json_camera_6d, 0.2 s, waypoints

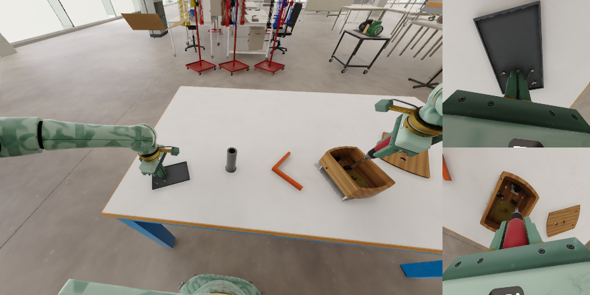R 488 4 448, 19 45 87, 55 -79 28, 35. L -244 108 607, 0 67 74, -13 74 -67, 2. Base. Head 6 48. Camera 1297, 0 -67 -74
{"right": {"position": [0.488, 0.004, 0.448], "rotation": [-0.813, -0.429, 0.394, 0.551, -0.785, 0.282], "gripper": 0.035}, "left": {"position": [-0.244, 0.108, 0.607], "rotation": [0.992, 0.095, -0.086, -0.128, 0.736, -0.665], "gripper": 0.002}, "base": [0.000, 0.000, 0.000], "head": [0.096, 0.833]}

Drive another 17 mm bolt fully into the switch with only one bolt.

{"right": {"position": [0.485, 0.006, 0.446], "rotation": [-0.813, -0.426, 0.397, 0.546, -0.796, 0.263], "gripper": 0.024}, "left": {"position": [-0.244, 0.108, 0.608], "rotation": [0.992, 0.094, -0.087, -0.128, 0.735, -0.665], "gripper": 0.005}, "base": [0.000, 0.000, 0.000], "head": [0.096, 0.833]}
